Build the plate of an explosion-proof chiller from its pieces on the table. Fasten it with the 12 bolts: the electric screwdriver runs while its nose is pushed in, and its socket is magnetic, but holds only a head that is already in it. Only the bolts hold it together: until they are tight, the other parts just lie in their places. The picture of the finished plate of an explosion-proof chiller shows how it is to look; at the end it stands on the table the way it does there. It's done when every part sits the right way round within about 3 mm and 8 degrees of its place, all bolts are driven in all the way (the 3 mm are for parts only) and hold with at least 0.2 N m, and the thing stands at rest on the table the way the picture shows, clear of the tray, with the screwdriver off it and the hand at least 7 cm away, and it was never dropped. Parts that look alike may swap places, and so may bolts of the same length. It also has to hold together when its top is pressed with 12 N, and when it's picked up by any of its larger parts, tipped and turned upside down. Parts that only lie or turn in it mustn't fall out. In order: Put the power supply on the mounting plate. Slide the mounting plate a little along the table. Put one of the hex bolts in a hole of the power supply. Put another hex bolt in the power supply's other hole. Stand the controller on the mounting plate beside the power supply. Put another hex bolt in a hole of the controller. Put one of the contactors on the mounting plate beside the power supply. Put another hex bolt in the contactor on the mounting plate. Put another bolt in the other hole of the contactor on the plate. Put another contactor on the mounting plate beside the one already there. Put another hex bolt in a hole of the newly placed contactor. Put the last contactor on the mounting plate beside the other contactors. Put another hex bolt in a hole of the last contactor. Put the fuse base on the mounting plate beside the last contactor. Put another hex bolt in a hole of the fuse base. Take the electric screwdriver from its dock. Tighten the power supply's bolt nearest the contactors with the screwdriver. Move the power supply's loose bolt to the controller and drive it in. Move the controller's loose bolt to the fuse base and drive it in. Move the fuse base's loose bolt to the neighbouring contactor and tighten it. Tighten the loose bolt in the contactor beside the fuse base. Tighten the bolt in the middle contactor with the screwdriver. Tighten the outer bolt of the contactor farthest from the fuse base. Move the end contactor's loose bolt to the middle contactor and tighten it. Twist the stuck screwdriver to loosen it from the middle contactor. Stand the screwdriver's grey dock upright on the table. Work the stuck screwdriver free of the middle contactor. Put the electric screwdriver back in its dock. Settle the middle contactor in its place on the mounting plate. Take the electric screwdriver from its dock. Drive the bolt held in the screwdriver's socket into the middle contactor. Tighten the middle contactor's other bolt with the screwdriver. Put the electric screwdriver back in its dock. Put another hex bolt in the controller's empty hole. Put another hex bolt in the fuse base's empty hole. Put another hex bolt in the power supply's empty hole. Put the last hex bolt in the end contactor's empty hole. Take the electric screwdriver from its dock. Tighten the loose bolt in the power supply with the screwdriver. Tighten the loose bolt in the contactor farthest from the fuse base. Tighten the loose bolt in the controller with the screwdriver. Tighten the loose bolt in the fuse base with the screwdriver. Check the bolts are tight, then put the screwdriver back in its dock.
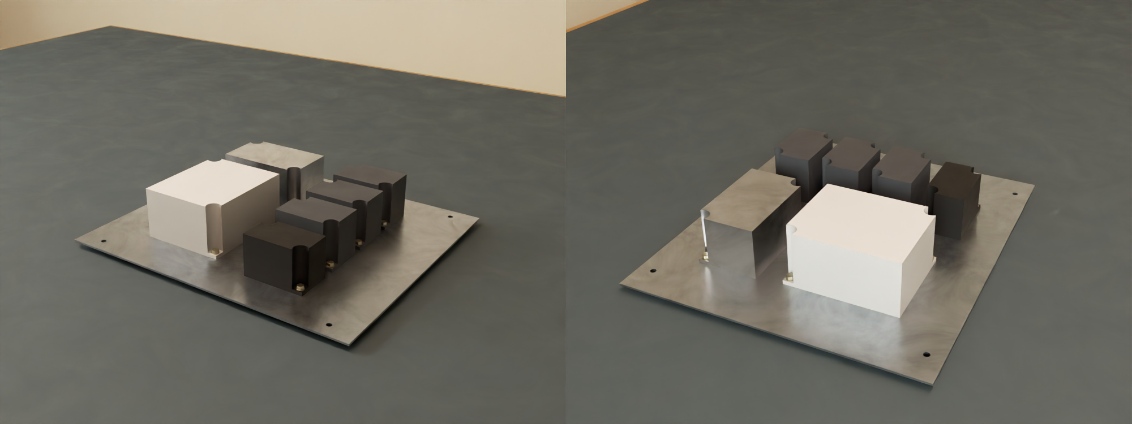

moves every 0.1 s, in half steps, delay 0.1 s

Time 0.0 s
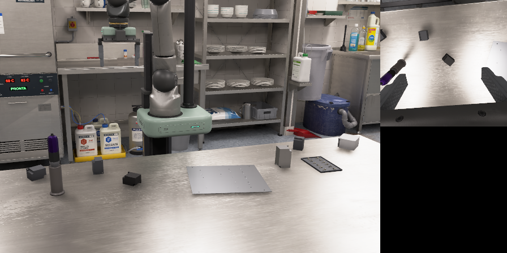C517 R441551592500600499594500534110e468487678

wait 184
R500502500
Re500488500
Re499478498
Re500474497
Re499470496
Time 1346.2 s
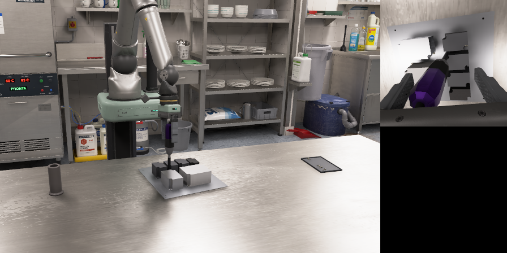C517 R483617585504598483458518589090e449482626

hold
hold
hold
hold
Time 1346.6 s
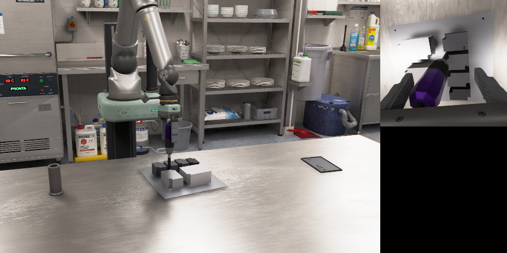C517 R483617585504598483458518589090e449482626

hold
hold
hold
hold
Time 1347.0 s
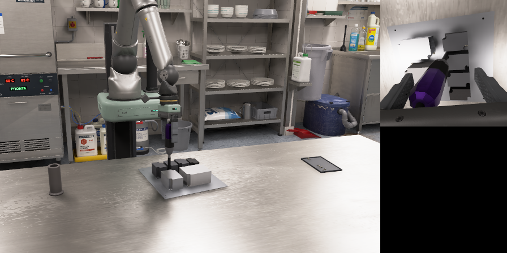C517 R483617585504598483458518589090e449482626

hold
hold
hold
hold
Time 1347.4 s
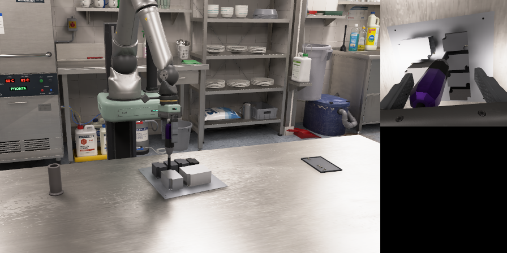C517 R483617585504598483458518589090e449482626

hold
hold
hold
hold
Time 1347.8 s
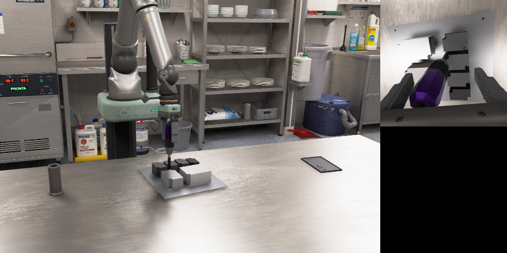C517 R483617585504598483458518589090e449482626

hold
hold
hold
hold
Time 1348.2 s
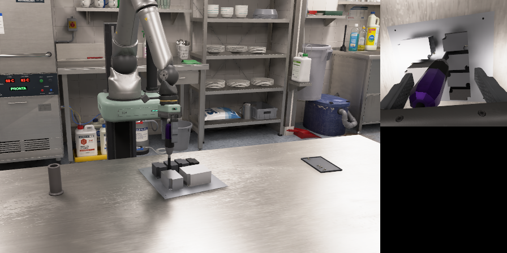C517 R483617585504598483458518589090e449482626

hold
hold
hold
hold
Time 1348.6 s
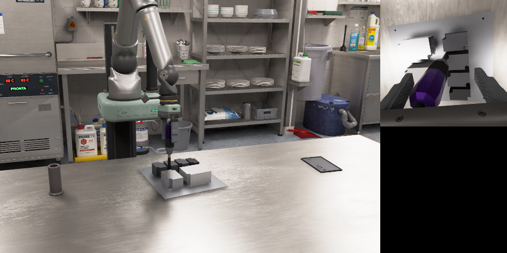C517 R483617585504598483458518589090e449482626

hold
hold
hold
R500498500500500500510
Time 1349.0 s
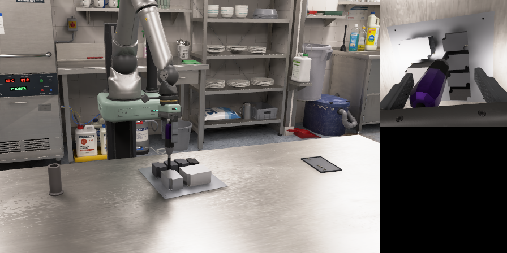C517 R483617585504598483458518589090e449482626

R502490499
R500478497
R500464497
R499452498
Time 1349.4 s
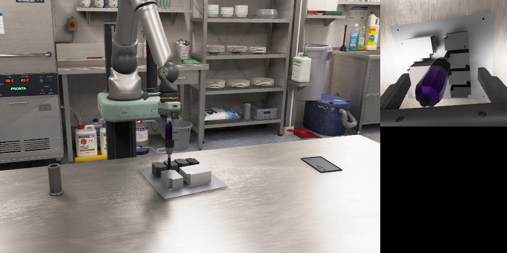C517 R483613584504598483458518589100e447480627

R500444497
R500440497
R500438497
R500438497
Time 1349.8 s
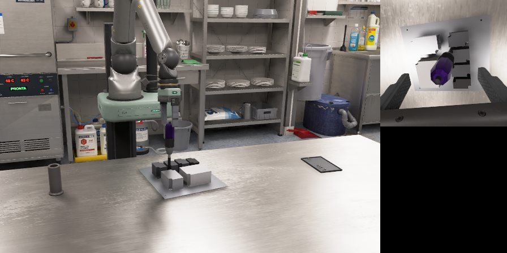C517 R483601584504598482458518589100e441475634

R500446497
R500456497
R502468499
R502482499
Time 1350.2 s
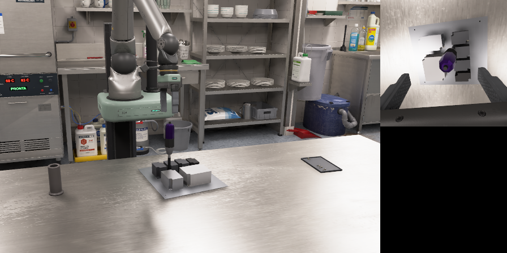C517 R483589583504598482458518589100e437471641

R500492497
R500498500
hold
hold
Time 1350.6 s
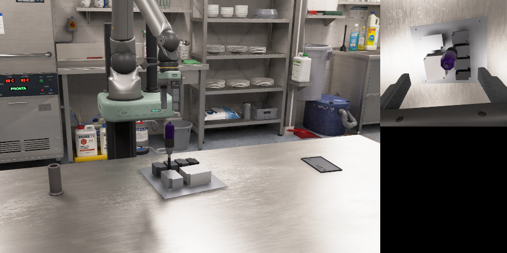C517 R483587583504598482458518589100e436471643

hold
hold
hold
hold
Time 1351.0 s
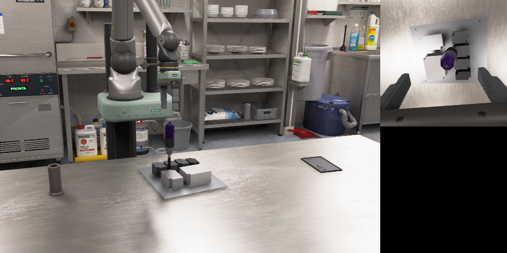C517 R483588583504598482458518589100e436471643

R500500500500500500510
R500508497506496498500
R498520494513490494500
R496538485521482485500e457530434
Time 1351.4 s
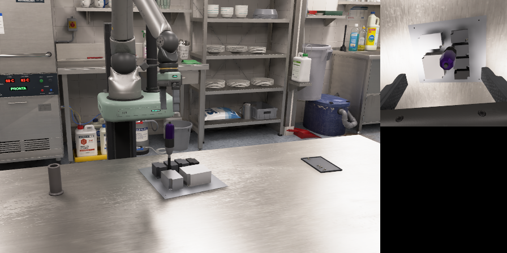C517 R483589583506599486456515589110e436471641

R496556480528472474500
R494570474534466466500
R494578474540464461500e407610369
R491582474545464460500e427632376
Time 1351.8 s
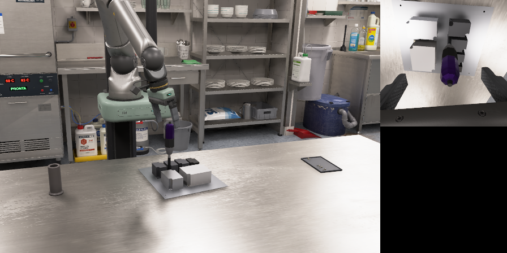C517 R481602578526596512440506579110e422483621

R491584477549464462500
R494578484543468467500
R498568491531476474500
R507558505520486483500
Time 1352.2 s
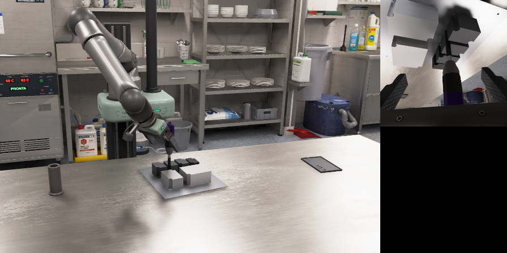C517 R479620573542574553421501561110e407522593

R514552517509494492500
R515544521503498497500
R517538520
R513528515
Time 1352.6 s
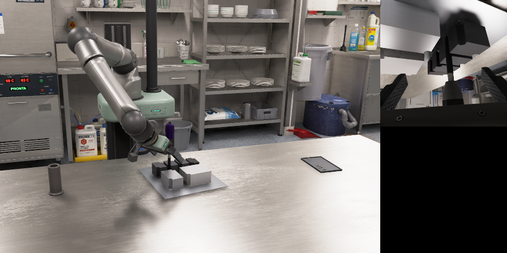C517 R481630576543569558419501559110e408531590

R509518514
R504510507
hold
hold
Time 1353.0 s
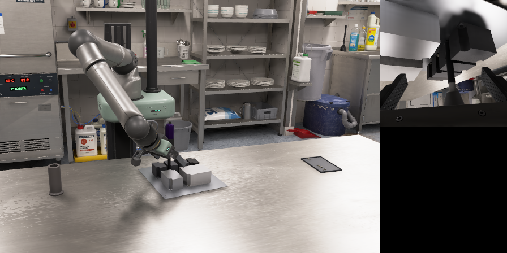C517 R483633578543569558419501559110e409533589

hold
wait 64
R497496497
R496488493
R490476485
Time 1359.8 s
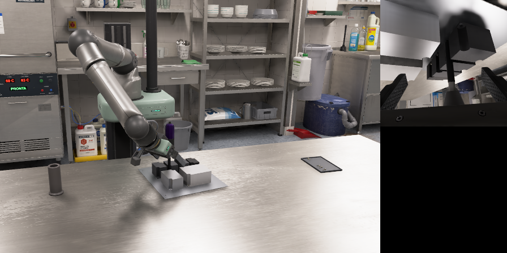C517 R483633578543569558419501559110e409533589

R483466477
R481458474498502501500e496470511
R479454476497504503500
R482460479492514506500
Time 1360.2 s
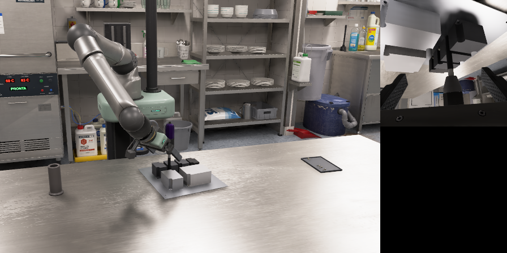C517 R479624573543570556420501560110e408528591

R486472480488528510500
R490482485484540519500
R492492488481548524460
R492496491482554528460
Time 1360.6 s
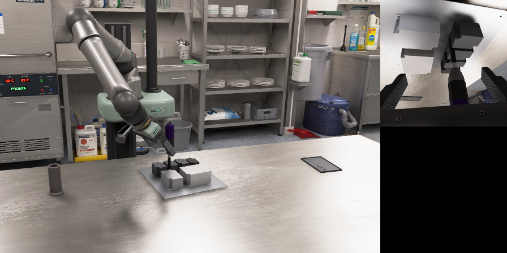C517 R477619569547580538437500577109e406515597

R489498493483556530460
R488496495486554533464
R487496498490554535500
R487494498496556535500
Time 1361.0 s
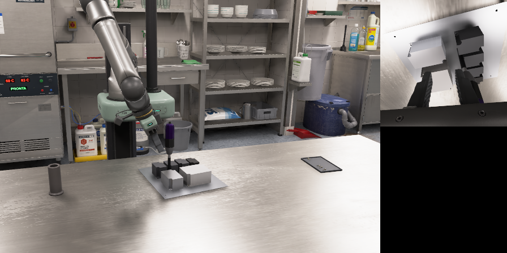C517 R475618568536593510474500597034e416498606

R486494499498556535500
R486492502501556536500
R487492503506556535500
R487492506511556535500
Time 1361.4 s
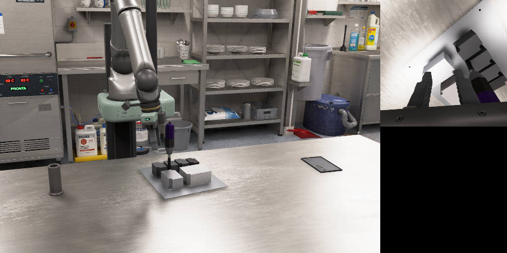C517 R474617568512599499518499598034e439488616

R487492506514556535500
R486494509517556533500
R488494510520554530500
R489496512523554528500
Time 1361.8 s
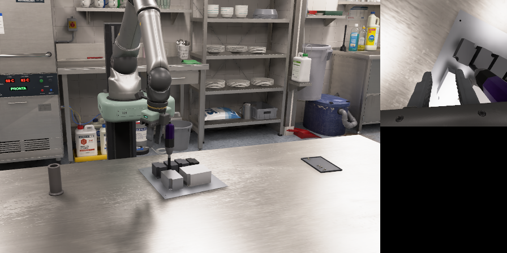C517 R471616569489599510558498581034e456490619

R493500514526556525500
R493506514529556522500
R493512514531556518500
R495516512532556513500
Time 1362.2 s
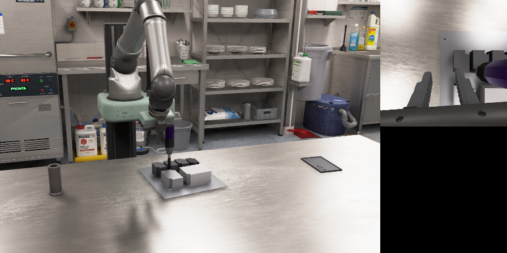C517 R470616571481591537587498548034e462499613

R499518511533556508500
R502520512535556507500
R502518512537554503500
R503516510534554497500e465554456
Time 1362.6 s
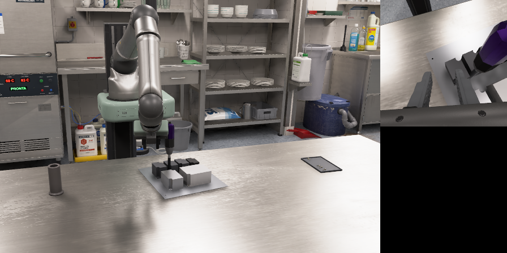C517 R469621573501574567600498501034e458515599

R505516509535556494500
R506516508535556492500
R507514505532556489500
R507514502530556483500
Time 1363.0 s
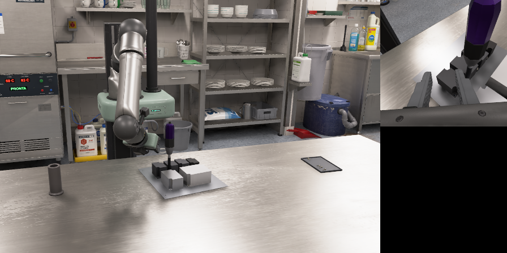C517 R470624574532557576593497463034e450524592

R506514500529556481500
R505514496526556478500
R506512495523558475500
R503512495521554475500
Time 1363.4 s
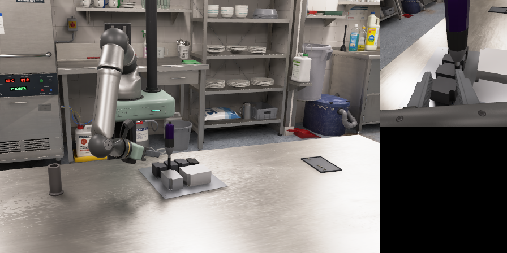C517 R471627573570533564568497427034e436532587

R502510493516546476500e444530492
R502508496510536481500
R500506497507524486500
R499504498503512495500
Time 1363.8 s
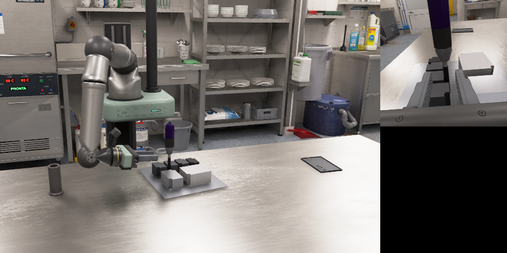C517 R471630572590514540541497409034e423538586

hold
R500500500500500500500
hold
hold
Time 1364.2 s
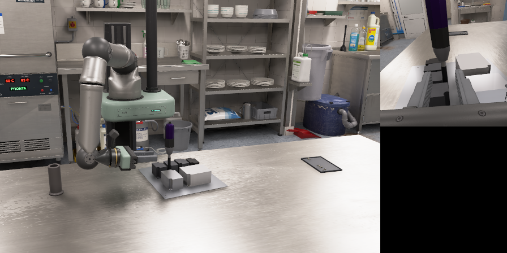C517 R471630572592512538538497408034e421539586

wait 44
R503500500500500500494
R508502504
R516504507
R526508512
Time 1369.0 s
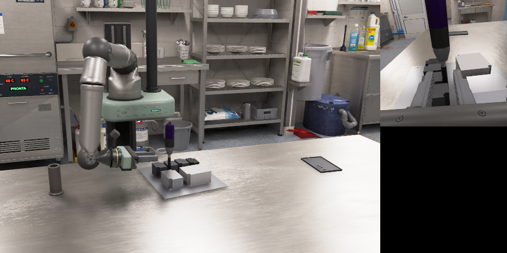C517 R472630572592512538538497408028e421539585

R537510516
R541510518
R540508516
R533506514
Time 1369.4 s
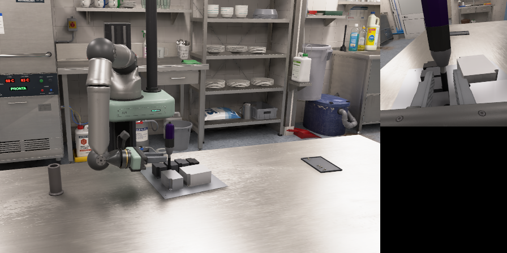C517 R480632576592512538538497408028e425540585

R527504511
R521504509
R515504506
R511502504
